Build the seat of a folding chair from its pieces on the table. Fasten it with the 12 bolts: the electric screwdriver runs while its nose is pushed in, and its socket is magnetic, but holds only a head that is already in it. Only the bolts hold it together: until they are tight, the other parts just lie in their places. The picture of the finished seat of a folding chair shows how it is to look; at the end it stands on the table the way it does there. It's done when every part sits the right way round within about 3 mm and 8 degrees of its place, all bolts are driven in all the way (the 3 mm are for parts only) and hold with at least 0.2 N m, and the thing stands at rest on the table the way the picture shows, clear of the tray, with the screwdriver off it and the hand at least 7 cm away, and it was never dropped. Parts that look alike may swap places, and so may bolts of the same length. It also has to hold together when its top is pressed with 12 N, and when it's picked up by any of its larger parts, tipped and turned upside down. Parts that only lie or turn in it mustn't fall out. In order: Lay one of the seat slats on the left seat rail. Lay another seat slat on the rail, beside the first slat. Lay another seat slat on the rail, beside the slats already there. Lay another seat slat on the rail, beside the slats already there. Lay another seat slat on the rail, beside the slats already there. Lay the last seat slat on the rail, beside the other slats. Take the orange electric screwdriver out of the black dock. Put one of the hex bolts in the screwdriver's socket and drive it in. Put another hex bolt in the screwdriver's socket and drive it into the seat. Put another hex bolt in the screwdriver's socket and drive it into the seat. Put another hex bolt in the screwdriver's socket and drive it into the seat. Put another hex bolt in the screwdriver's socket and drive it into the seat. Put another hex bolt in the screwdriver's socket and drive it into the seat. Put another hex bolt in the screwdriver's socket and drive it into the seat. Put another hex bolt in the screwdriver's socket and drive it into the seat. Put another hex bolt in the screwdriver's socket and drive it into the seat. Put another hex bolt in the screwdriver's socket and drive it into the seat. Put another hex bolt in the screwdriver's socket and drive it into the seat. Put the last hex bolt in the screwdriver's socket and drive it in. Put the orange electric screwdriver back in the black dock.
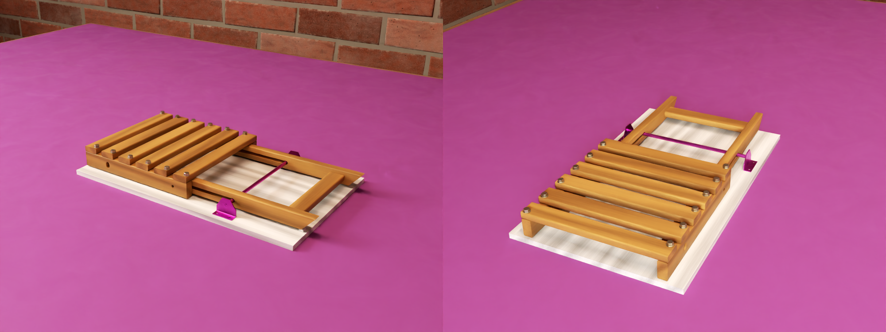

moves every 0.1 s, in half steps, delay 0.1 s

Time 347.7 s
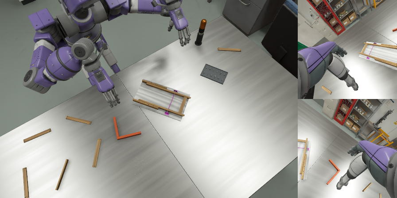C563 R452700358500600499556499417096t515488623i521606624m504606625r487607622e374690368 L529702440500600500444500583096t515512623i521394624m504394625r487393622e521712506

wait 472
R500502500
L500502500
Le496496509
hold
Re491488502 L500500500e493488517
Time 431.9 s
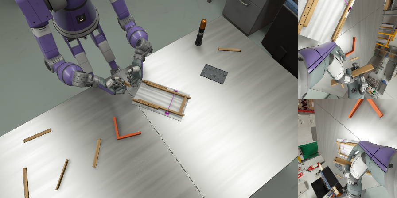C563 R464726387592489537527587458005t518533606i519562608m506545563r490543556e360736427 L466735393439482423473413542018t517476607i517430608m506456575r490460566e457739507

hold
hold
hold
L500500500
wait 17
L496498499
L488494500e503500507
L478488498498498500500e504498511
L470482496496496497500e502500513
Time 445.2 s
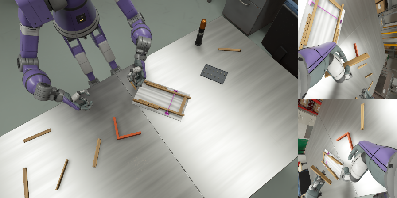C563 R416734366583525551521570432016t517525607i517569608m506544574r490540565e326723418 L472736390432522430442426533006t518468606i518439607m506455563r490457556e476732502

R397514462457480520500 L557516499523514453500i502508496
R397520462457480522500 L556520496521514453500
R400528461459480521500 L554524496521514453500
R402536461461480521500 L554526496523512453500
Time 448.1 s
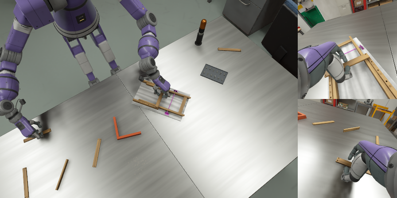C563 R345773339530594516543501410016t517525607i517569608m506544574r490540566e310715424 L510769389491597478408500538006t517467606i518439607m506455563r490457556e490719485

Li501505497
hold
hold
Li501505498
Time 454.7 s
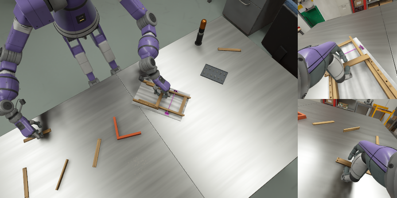C563 R345773339530594516543501410016t517525607i517569608m506544574r490540566e310715424 L510769389491597478408500538006t517468606i518439607m506455563r490457556e490719485

hold
hold
hold
L500500498498500500500
L501500496493500497500
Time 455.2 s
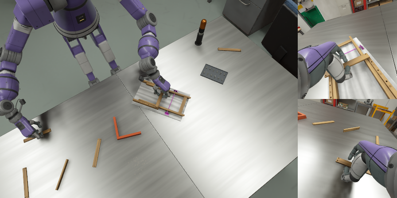C563 R345773339530594516543501410016t517525607i517569608m506544574r490540566e310715424 L510769389491597478408500538006t518468606i518439607m506455563r490457556e490719485

L501502494487500493500
L501502496491500494500t500495498
L500502498
L500504500
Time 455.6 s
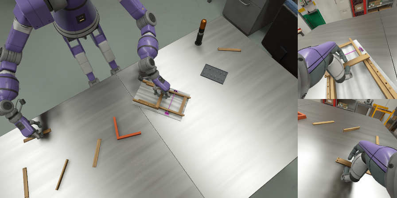C563 R345773339530594516543501410016t517525607i517569608m506544574r490540566e310715424 L510769387495596472408506538006t518468606i518439607m506455563r490457556e489720486

L500506500
L500506500
L500506500
L500506502
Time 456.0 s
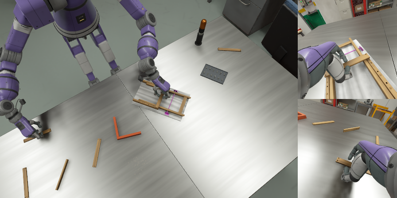C563 R345773339530594516543501410016t517525607i517569608m506544574r490540566e310715424 L510770387495596472408506538006t518468606i518439607m506455563r490457556e489720486

L500504500
L500504500
hold
hold
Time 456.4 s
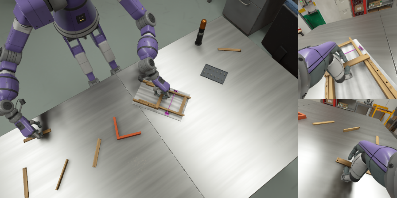C563 R345773339530594516543501410016t517525607i517569608m506544574r490540566e310715424 L510771388495596472408506538005t518467606i518439607m506455563r490457556e489720486

Lt500495498
Le451536499
hold
hold
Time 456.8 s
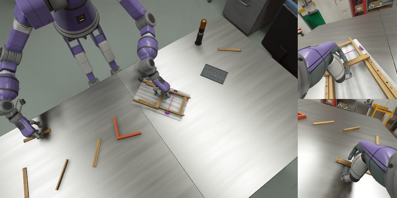C563 R345773339530594516543501410016t517525607i517569608m506544574r490540566e310715424 L510771387494596472408505538004t518466606i518439607m506455563r490457556e483725486

hold
hold
Lt500499499i500502499
Lt500501500i500499500
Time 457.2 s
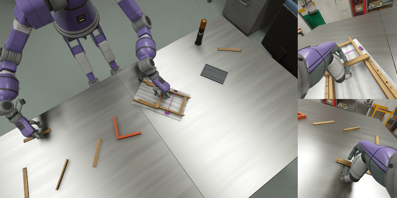C563 R345773339530594516543501410016t517525607i517569608m506544574r490540566e310715424 L510771388495596472408506538004t517466606i518439607m506455563r490457556e483725486

hold
Lt500502501i500498500
Lt500502501i500498500
hold
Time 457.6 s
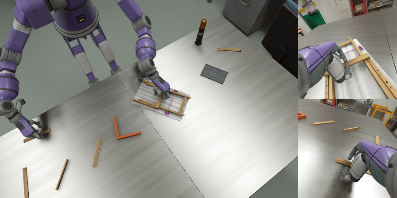C563 R345773339530594516543501410016t517525607i517569608m506544574r490540566e310715424 L510771388495596472408506538007t517468606i518437607m506455563r490457556e483725486

Lt500501499
Lt500501499m500501504r500501504
L500498500t500501500m500500506r500502506
L500496500m500500506r500503507
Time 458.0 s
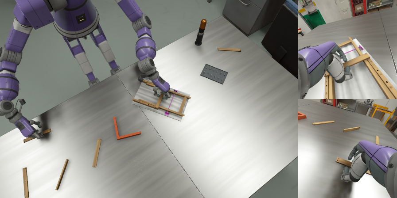C563 R345773339530594516543501410016t517525607i517569608m506544574r490540566e310715424 L510771388494596472408506538009t518470606i518436607m506456565r490458558e483725486

L500494500m500500506r500501505
L500492500m500501505r500500504
L500486500
L500480500t500501500i499498500
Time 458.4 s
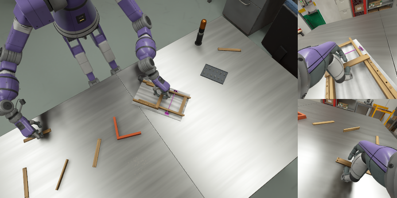C563 R345773339530594516543501410016t517525607i517569608m506544574r490540566e310715424 L510770388495596472408506538009t518470606i518436607m506456573r490459565e483725486

L499478496t500505500i499495500m500500501
L498480489
L496482489
L497486493
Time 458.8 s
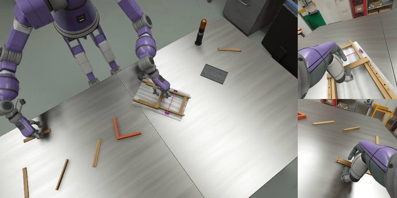C563 R345773339530594516543501410016t517525607i517569608m506544574r490540566e310715424 L510765386495596472408506538016t518475606i517431607m506456574r490459566e484724485

L498492498
hold
hold
hold
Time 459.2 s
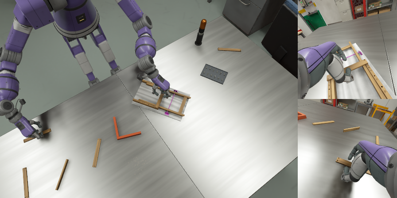C563 R345773339530594516543501410016t517525607i517569608m506544574r490540566e310715424 L510764386495596472408506538016t518475606i517431607m506456574r490459566e484724485

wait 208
R500502498
R501504494
R503508493498500500500
R501508492
R501508494
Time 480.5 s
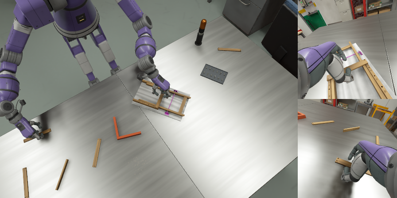C563 R345774338530594515543501410016t517525607i517569608m506544574r490540566e311716423 L510764386495596472408506538016t518475606i517431607m506456574r490459566e484724485

R501506492500502502500
R501510492
R501512496
R500512498
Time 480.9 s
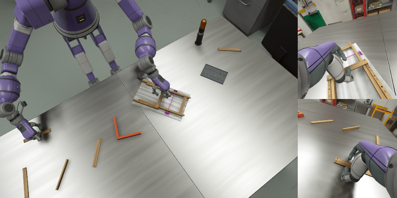C563 R345776337530594515542501409016t517525607i517569608m506544574r490540566e312716422 L510764386495596472408506538016t518475606i517431607m506456574r490459566e484724485

R498512498
R498512498
R500512500
R500500500
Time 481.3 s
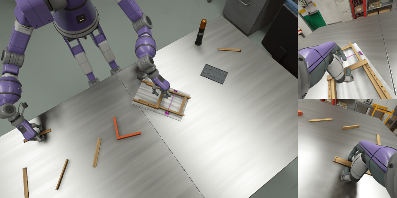C563 R345778336530594515542501409016t518525606i517568608m506544574r490540566e313717422 L510764386495596472408506538016t518475606i517431607m506456574r490459566e484724485

hold
Rt499500500
hold
hold
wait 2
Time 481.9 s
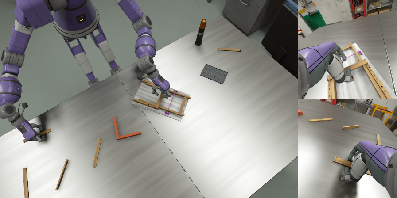C563 R345778336530594515542501409016t517525606i517569608m506544574r490540566e313717422 L510764386494596472408506538016t518475606i517431607m506456574r490459566e484724485

R500500502t500503500i500497500
Rt500502499i500498499
Rt501504499i501496499m500500497r500500497
hold
Rm500500497r500500497
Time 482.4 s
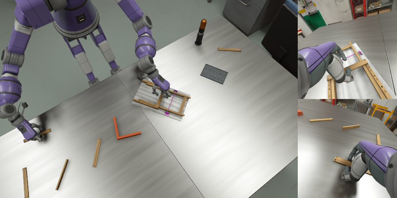C563 R345778336530594515542501409010t518529605i518564607m506544571r490540564e313717422 L510764386495596472408506538016t518475606i517431607m506456574r490459566e484724485

Rt500502500i500498500m500500497r500500497
Ri500499500m500500497r500500497
Rt500502500i500498500m500500497
Rt500502500i500498500m500500497r500501498
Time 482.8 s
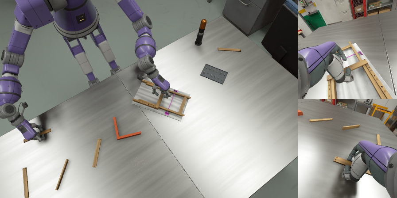C563 R345778336530594515542501409007t517531606i518563607m506544568r490540560e313717422 L510764386495596472408506538016t518475606i517431607m506456574r490459566e484724485

Rt500502500i500498500
Rt500502499i500498499r500501498
Rt500503499i500497499r500501499
Rm500501499r500501499
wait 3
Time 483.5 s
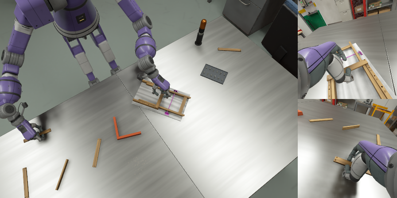C563 R345777336530594515542501409006t517532606i518562607m506545565r490542558e313717422 L510764386494596472408506538016t518475606i517431607m506456574r490459566e484724485

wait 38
R500494500t501505498i501494498 L500494500
R500484500t501508497i502492497m500500499r500501499 L498486500498502500500
R498466498r500501498 L495474503494506499500
R501448496t500509496i501492496m500500498 L491466506489510496500
R512432500504502499500 L486458512481516494500
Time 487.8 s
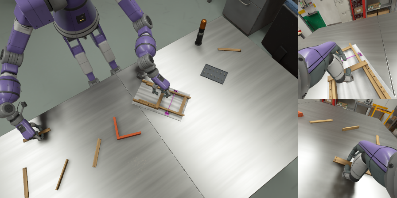C563 R345771336530594515542501409006t518532606i519562608m506545564r490543557e311715422 L509759386495595468409509541016t518475606i517431607m506456574r490459566e485724487

R526428511511504498500t501509496 L479454512475522491500
R545428519517508497500 L475452516471526490500
R560432528523512498500 L473452515467528490500t500501500i500499500
R577438533529514497500 L475454516465530491500
